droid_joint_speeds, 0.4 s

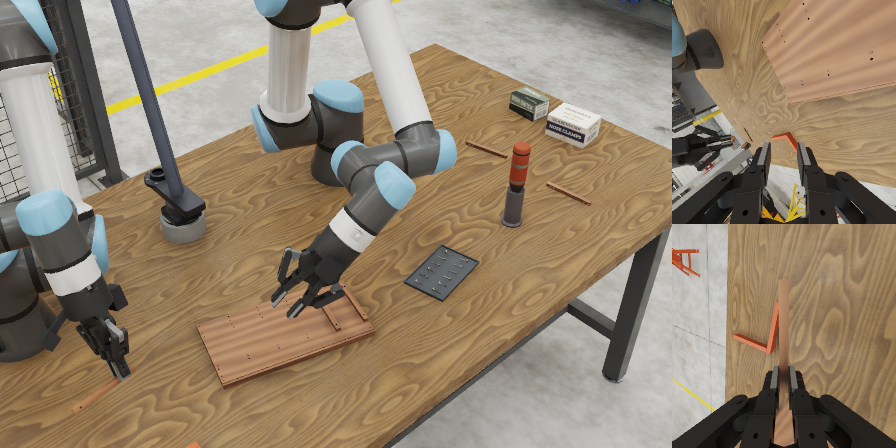R joints -19 -30 147 141 81 -117, 420 -360 173, 42 2 -91, -89 -17 -42, 9. L joints 19 19 109 132 42 -20, 486 -62 168, -20 -71 -67, 58 47 -66, 29. Camera 1312 -627 1140, -60 49 -63, 65 76 -2

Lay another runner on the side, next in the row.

[0.60, 0.08, 0.21, 0.67, -0.05, -0.27, 1.00, 0.07, 0.16, -0.06, 0.15, -0.17, -0.01, 0.66]
